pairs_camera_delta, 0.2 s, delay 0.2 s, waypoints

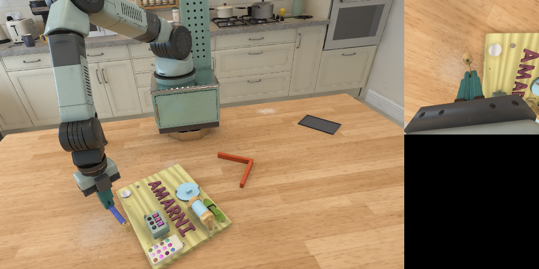R -261 187 683, 6 84 54, 73 -41 55, 3. Camera 575, -7 -84 -54

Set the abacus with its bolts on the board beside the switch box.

position x=+61 y=-3 z=-7 rotation rx=+0.7 ry=+7.7 rz=+5.3 grip=-3
